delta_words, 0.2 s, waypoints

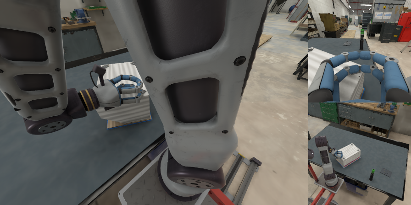R -51 227 310, 77 15 63, 64 -5 -77, 0, tips 18 -7 130, 18 6 130, -18 9 131, -18 -8 131. Base. Camera 436, 0 72 70, 100 0 0

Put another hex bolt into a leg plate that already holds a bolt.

R left 3 down 9 near 3 tipaway 0t500500500i500498499m500496497r500505498 B500500500
